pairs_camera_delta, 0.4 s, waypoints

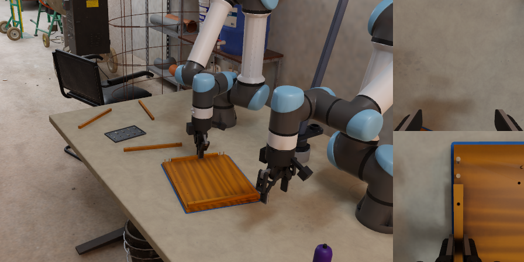R 14 78 1597, -4 90 43, 31 42 -85, 9. L 213 168 1160, -4 90 43, -73 27 -63, 84. Camera 1547, 4 -90 -43

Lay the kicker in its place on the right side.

R: position x=+1 y=+1 z=+1 rotation rx=+0.0 ry=+0.1 rz=-0.1 grip=+17
